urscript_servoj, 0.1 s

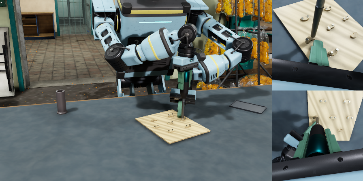R joints 91 0 -54 78 54 -116 31, 528 9 163, 0 -1 -100, 50 -86 0, 35. L joints 94 27 -110 112 -1 -58 -89, 500 9 22, 71 -40 -58, -50 -87 0, 0. Torso joints 411. Base. Camera 1534 -445 513, -92 23 -32, 24 97 0
servoj([1.5807, 0.0005, -0.9412, 1.3601, 0.9415, -2.0177, 0.5398]) # right
rq_move(174) # right
servoj([1.6328, 0.4790, -1.9185, 1.9499, -0.0167, -1.0105, -1.5534]) # left
rq_move(255) # left
set_torso([0.411])
set_base([0.000, 0.000, 0.0000])

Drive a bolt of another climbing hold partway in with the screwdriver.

servoj([1.5824, -0.0001, -0.9401, 1.3581, 0.9425, -2.0182, 0.5389]) # right
rq_move(197) # right
servoj([1.6305, 0.4757, -1.9231, 1.9400, -0.0060, -1.0047, -1.5554]) # left
